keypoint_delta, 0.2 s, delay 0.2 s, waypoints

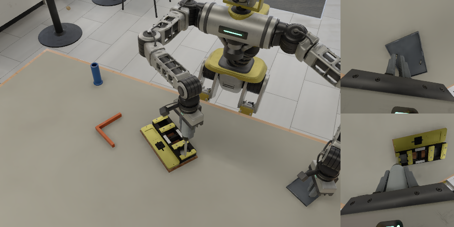R 59 842 693, 0 100 0, -55 0 83, 38. L 510 999 540, 0 100 0, 2 0 100, 10. Base. Camera 1799, 0 74 68, 100 0 0

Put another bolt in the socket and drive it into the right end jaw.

R500510499494501510505500493 L501500499498499502498500502 B500500500
